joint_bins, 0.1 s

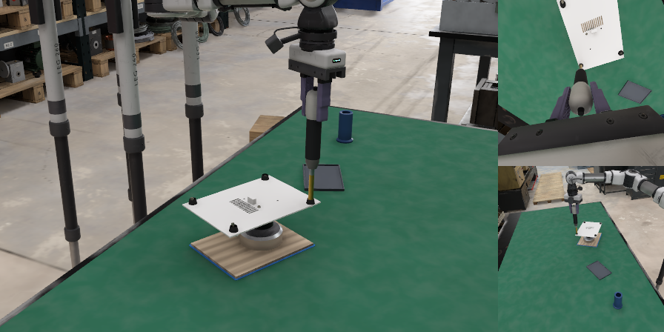R joints 73 101 -88 71 -83 94 118, 735 -384 284, 2 -4 -100, -87 50 -4, 35. Torso joints 678. Base. Camera 1157 -1436 670, -43 81 -40, 88 47 -1

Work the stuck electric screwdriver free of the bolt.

128 128 128 128 128 128 128 57 128 128 128 128
